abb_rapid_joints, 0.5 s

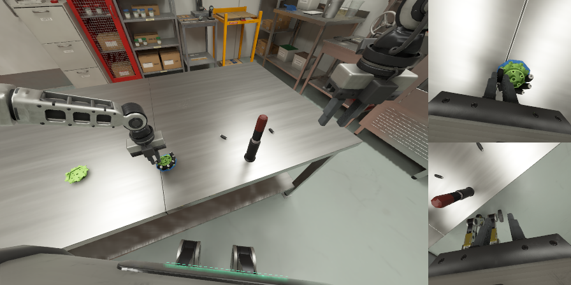R joints 105 60 -91 110 -79 99 -129, 406 -260 269, 0 0 -100, 0 -100 0, 34. L joints 95 52 -124 106 86 -61 -99, 398 258 34, -4 1 -100, 46 -89 -2, 13. Torso joints 392. Base. Head 5 50. Camera 117 7 501, 64 6 -77, 9 -100 0
T_ROB_R: MoveAbsJ [105.4,59.6,-91.2,110.0,-78.7,98.7,-129.0], vmax, fine, tool0;
T_ROB_R: g_MoveTo 34.5;
T_ROB_L: MoveAbsJ [94.6,52.1,-124.4,105.9,85.7,-61.2,-99.1], vmax, fine, tool0;
T_ROB_L: g_MoveTo 12.8;
Set_torso [392.3];
Set_base [0.0,0.0,0.0];
Set_head [5.0,50.1];

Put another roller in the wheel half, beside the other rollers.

T_ROB_L: MoveAbsJ [93.4,51.6,-123.2,102.4,91.4,-62.4,-104.7], vmax, fine, tool0;
T_ROB_L: g_MoveTo 8.3;
Set_base [-0.1,0.0,0.0];
